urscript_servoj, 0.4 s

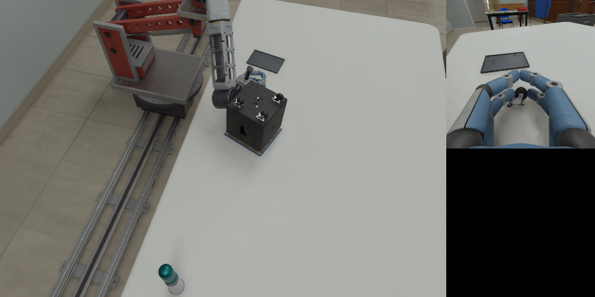R joints 67 70 67 41 102 -61, 656 -422 45, 32 87 -36, 94 -35 0, 0, tips 19 -7 146, 18 5 146, -18 18 146, -18 -18 147. Torso joints 355. Base. Camera 774 -1386 1001, -15 52 -84, 96 27 0
servoj([1.1679, 1.2219, 1.1675, 0.7187, 1.7729, -1.0723])
rq_move(255)
set_thumb([0.019, -0.007, 0.146])
set_index([0.018, 0.005, 0.146])
set_middle([-0.018, 0.018, 0.146])
set_ring([-0.018, -0.018, 0.147])
set_torso([0.355])
set_base([0.000, 0.000, 0.0000])

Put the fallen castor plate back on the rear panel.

servoj([1.1711, 1.2314, 1.1495, 0.7173, 1.7808, -1.0683])
rq_move(254)
set_thumb([0.019, -0.005, 0.145])
set_index([0.018, 0.000, 0.144])
set_middle([-0.018, 0.012, 0.145])
set_ring([-0.018, -0.012, 0.145])
